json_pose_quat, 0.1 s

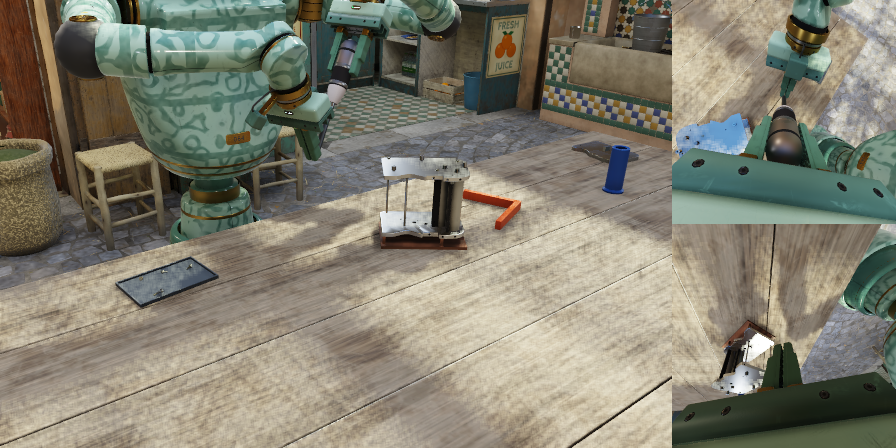R 473 -9 195, -15 39 -91, -93 -37 -1, 2. L 434 87 330, 21 -51 -83, -91 -41 2, 35. Base. Camera 1385 -598 553, -74 52 -42, 57 82 0
{"right": {"position": [0.473, -0.009, 0.195], "rotation": [0.124, -0.810, 0.546, 0.174], "gripper": 0.002}, "left": {"position": [0.434, 0.087, 0.330], "rotation": [0.165, 0.806, -0.517, 0.236], "gripper": 0.035}, "base": [0.000, 0.000, 0.000]}

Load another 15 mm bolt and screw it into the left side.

{"right": {"position": [0.474, -0.008, 0.195], "rotation": [0.124, -0.810, 0.546, 0.173], "gripper": 0.000}, "left": {"position": [0.433, 0.087, 0.330], "rotation": [0.164, 0.806, -0.518, 0.234], "gripper": 0.000}}
